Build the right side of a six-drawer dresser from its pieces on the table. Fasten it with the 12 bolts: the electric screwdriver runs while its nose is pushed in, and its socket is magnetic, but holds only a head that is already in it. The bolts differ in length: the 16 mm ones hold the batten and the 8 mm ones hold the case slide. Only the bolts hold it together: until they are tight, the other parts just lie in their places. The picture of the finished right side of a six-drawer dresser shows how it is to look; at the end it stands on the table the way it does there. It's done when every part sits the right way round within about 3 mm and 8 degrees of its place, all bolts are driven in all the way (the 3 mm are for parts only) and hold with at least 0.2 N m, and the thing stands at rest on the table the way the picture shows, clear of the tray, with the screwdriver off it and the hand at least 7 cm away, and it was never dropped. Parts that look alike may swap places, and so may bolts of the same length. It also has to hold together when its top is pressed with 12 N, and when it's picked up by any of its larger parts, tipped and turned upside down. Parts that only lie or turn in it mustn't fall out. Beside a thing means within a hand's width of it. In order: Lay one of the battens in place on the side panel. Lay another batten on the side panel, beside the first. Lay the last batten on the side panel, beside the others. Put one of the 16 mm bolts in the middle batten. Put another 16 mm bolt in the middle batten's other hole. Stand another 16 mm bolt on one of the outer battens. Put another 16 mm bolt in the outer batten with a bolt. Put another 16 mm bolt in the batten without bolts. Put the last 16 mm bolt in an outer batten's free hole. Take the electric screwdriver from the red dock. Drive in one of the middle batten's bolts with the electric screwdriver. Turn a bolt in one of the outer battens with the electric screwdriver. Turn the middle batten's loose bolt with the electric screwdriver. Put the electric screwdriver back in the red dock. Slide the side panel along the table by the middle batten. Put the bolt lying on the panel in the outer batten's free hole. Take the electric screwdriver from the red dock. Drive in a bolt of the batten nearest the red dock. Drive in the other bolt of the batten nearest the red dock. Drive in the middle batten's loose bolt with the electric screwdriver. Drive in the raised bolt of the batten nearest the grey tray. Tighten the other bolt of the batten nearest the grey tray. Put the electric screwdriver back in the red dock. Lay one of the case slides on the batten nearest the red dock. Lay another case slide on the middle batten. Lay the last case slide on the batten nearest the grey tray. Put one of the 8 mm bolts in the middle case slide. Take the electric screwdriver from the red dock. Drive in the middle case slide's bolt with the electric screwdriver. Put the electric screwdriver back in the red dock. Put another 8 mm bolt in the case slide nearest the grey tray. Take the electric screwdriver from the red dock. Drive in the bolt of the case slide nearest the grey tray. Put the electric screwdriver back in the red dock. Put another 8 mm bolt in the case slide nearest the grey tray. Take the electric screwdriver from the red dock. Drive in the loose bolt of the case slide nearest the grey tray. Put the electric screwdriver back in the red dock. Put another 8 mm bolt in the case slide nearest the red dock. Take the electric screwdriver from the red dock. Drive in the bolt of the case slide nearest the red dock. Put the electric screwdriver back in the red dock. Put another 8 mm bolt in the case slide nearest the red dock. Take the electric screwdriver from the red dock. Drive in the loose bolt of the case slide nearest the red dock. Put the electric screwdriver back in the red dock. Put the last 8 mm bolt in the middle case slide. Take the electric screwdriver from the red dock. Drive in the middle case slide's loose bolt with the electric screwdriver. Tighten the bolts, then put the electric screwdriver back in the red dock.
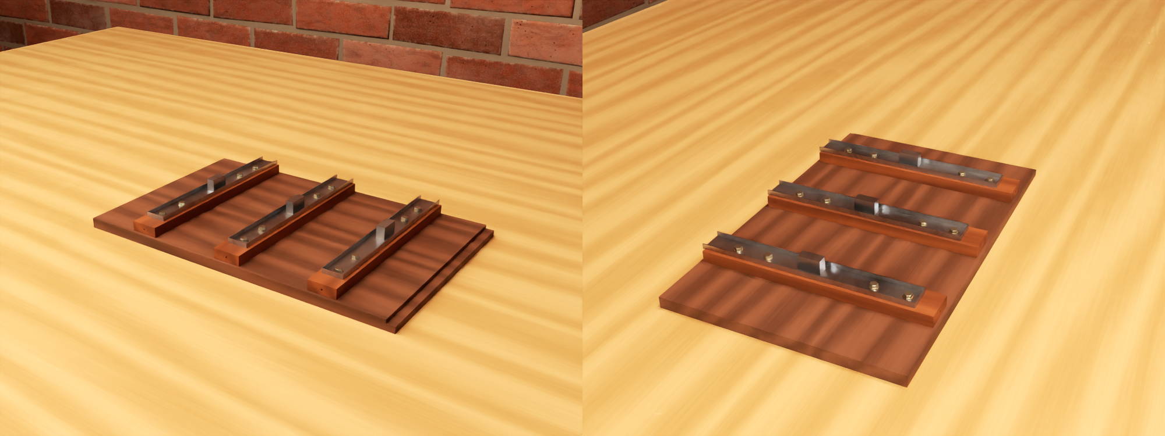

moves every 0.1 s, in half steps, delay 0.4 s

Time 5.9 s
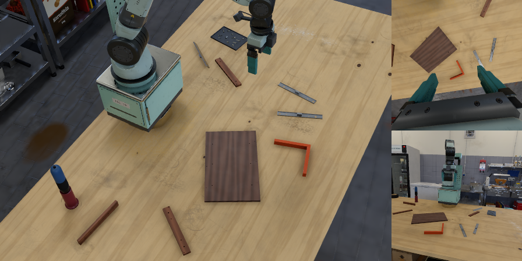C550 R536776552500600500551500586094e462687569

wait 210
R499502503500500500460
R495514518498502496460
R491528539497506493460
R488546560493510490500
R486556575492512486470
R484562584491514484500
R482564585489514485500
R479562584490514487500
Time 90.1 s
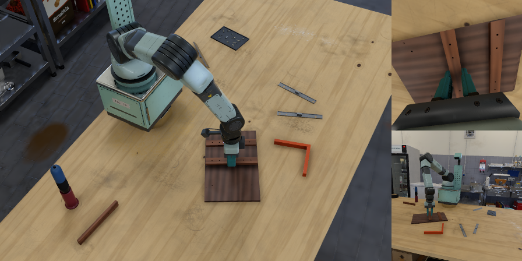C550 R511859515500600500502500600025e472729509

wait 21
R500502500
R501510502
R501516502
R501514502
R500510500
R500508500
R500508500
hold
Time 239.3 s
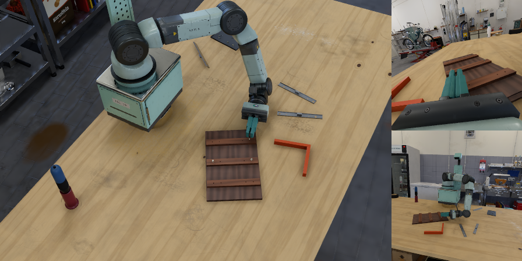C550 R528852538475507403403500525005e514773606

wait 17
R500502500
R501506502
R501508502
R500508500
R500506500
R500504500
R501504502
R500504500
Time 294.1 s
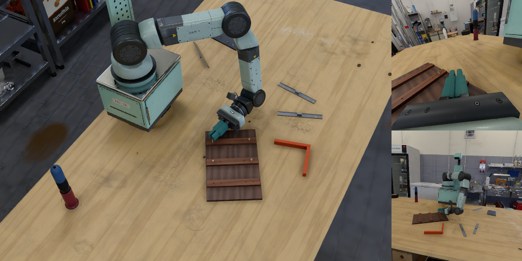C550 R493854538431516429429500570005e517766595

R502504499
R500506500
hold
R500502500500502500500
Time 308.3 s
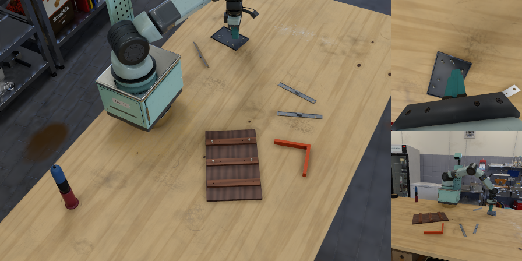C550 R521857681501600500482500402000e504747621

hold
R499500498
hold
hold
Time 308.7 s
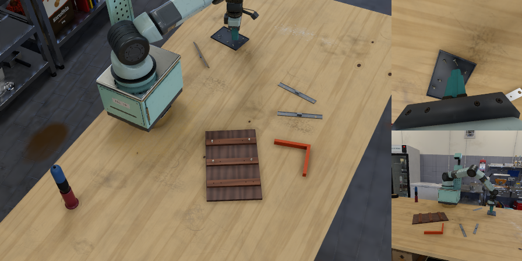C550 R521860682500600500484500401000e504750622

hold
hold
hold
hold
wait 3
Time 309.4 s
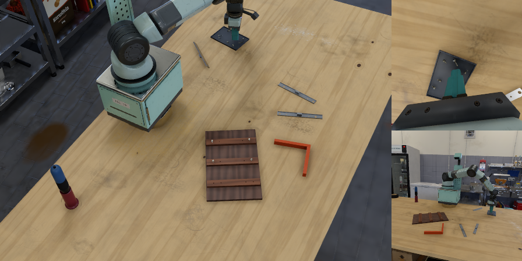C550 R521860682500600500484500401000e504750621

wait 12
R508500498
R526502495
R540502491
R544504491
R536508492
R523512494
R512512497
R504508500
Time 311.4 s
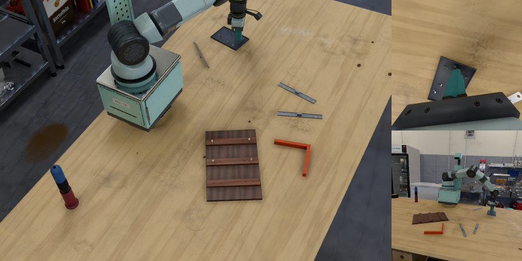C550 R526860681500600500484500401000e505751620

hold
hold
hold
hold
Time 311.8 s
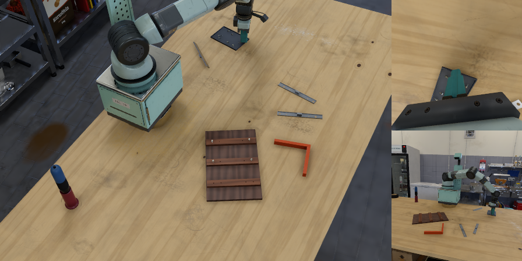C550 R531862680500600500484500401000e507755619

R500502500
R500506500
R499508498
hold
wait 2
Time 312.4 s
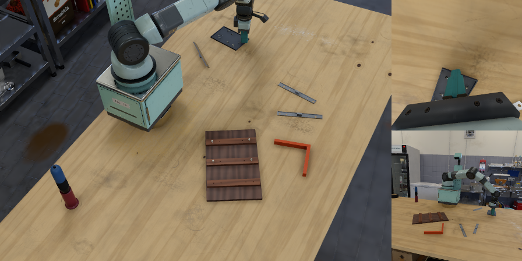C550 R531862680500600500484500401000e507755619

hold
hold
hold
hold
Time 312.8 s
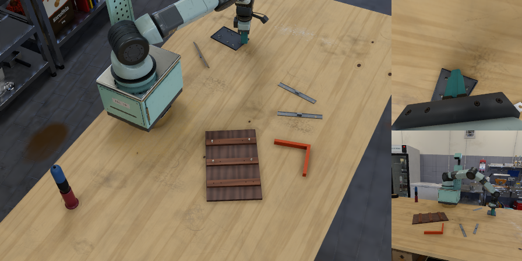C550 R531863680500600500484500401000e507756619

hold
hold
R498502501
R495502502
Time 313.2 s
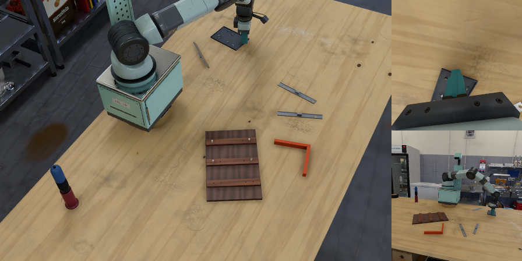C550 R531863680500600500484500401000e507756619

R490502502
R487502501
R487500501
R487500501
R487502501
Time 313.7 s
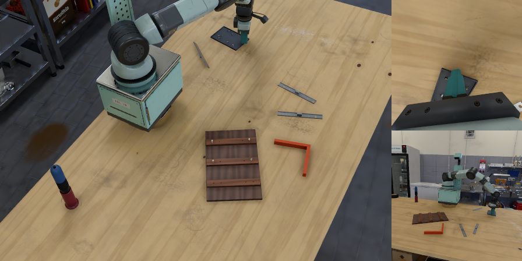C550 R531863680500600500484500401000e507756619

R487502501
R488502503
R488502503501500502500
R486502502
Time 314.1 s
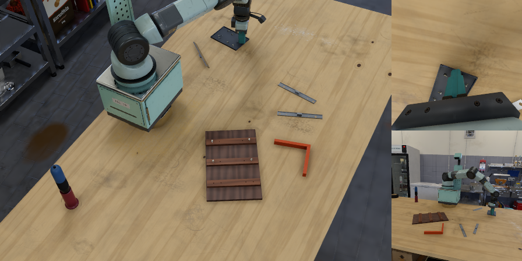C550 R528863680500600500484500401000e506754620

R486502502
R487502501
hold
hold
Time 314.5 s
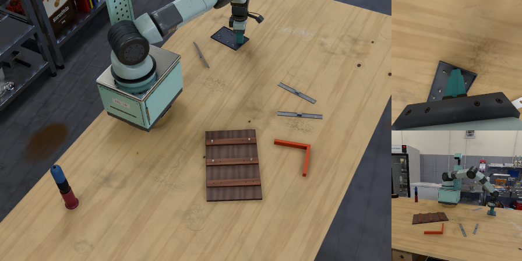C550 R526863681500600500484500401000e506754620

hold
hold
Re489490514
hold
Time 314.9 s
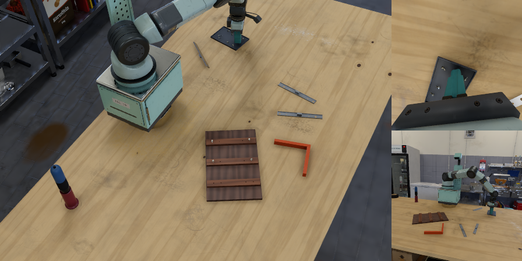C550 R524863681500600501484501401000e505753621

hold
hold
hold
hold
hold
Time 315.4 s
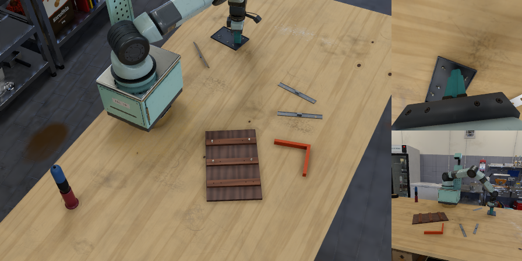C550 R523863681500600501484501401000e504751623

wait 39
R500500500500500500510
R498490501
R496478502500496500500
R481472502500484500500
R464476503500470500500
R457484502500464500500
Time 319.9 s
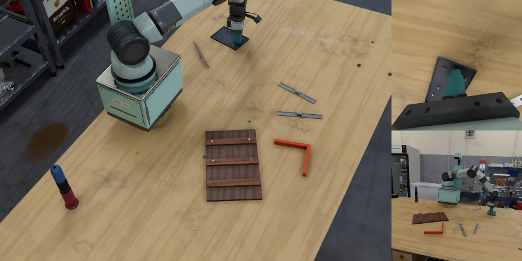C550 R524863681500600501484501401000e504751623

R461490502500468500500
R474502501500478500500
R489514501
R497514499500498500500
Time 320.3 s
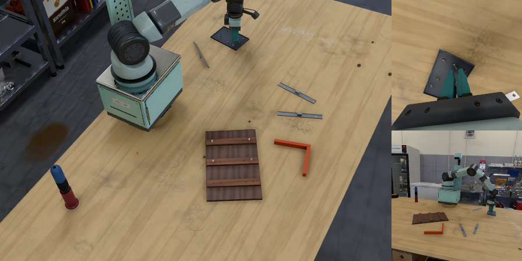C550 R520859681500600501495501400010e503747622

R500508500
hold
hold
hold
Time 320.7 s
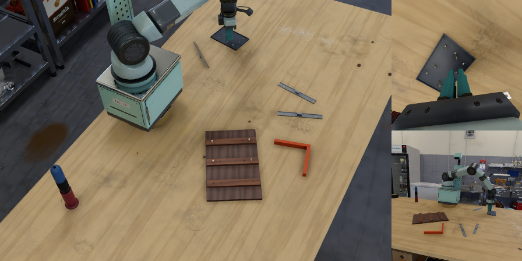C550 R514859682500600501511501401010e502745622

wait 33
R502500499
R508492498499498489500
R518486496496498477500
R521482497496496471500
R522488494496498471500
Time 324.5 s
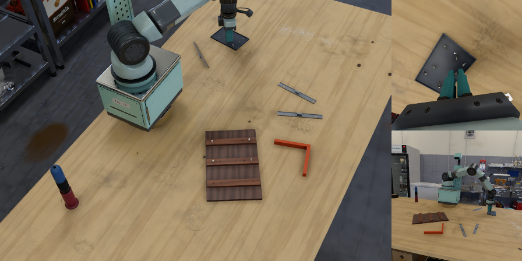C550 R514860682500600501511501401010e502746623

R514498498500498480500
R504510498
R499512498499500498500
hold
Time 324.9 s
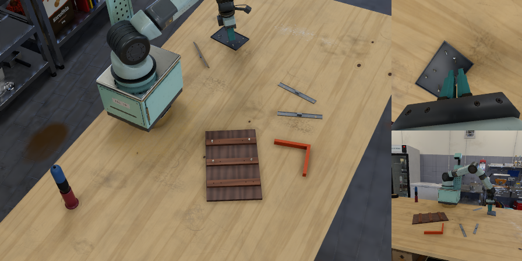C550 R518857681515599498513497401010e498741627

hold
hold
hold
hold
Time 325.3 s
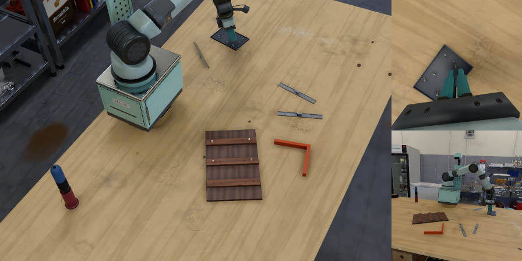C550 R519859680521598498513495401010e494739630

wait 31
R507502501
R524504504
R536506506501498497500
R543506507
R538508507
R531510506
R517514503
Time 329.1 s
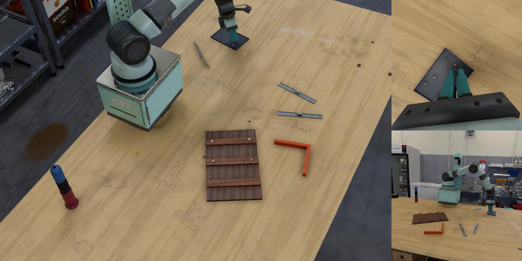C550 R522859681521598498513495401010e495740630

R509514500
R504512498
R500508500
hold
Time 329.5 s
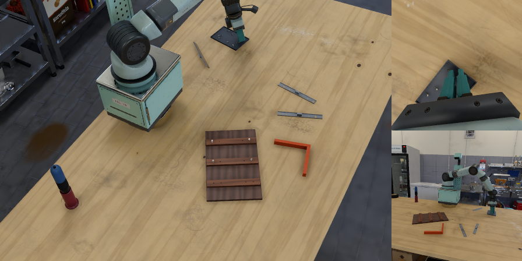C550 R529861682522598499514495401010e498745629

hold
hold
hold
R500500500499498498500
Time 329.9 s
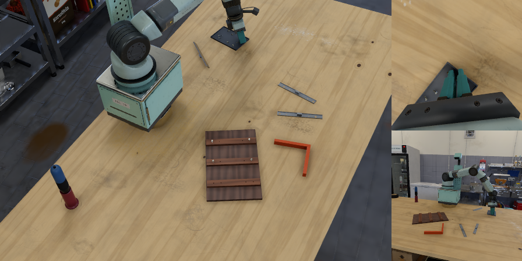C550 R529863682522598499514495401010e498747629

R500502500
R500504500
hold
hold
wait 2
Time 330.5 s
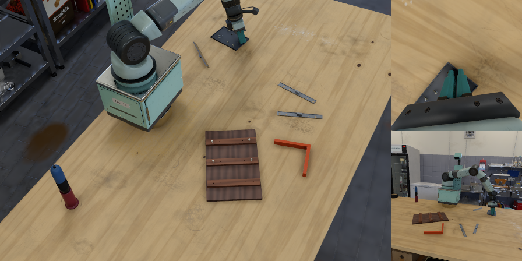C550 R529863682523597498514495401010e498747630

hold
R500500500502500499503
hold
R500500500500500500500
R500500500498500501497
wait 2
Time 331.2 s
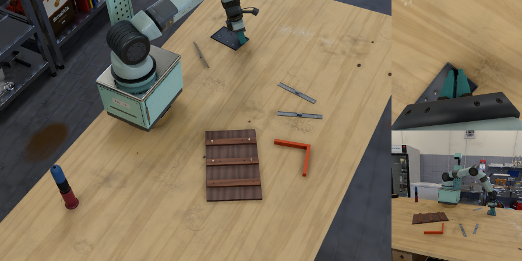C550 R529864682523597499514496401010e498747630

R500500500500500500495
R500500500500500500497
hold
hold
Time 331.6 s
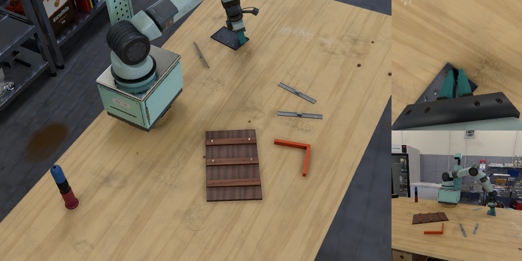C550 R529864682523597498514495401006e498748630

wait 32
R500492500
R501476497502502499500
R502462486501512497500
R505464463501532493500
R507470439499552489500
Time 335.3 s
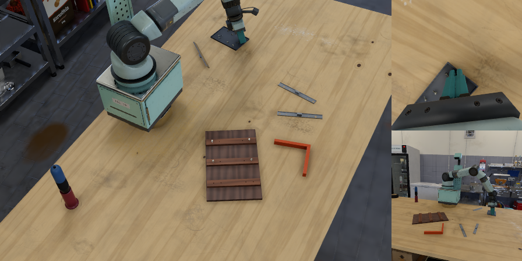C550 R529864682523597498514495401004e498748630

R507474420498566486500
R506472407494576483500
R506474403494578483500
R505476405493578484500
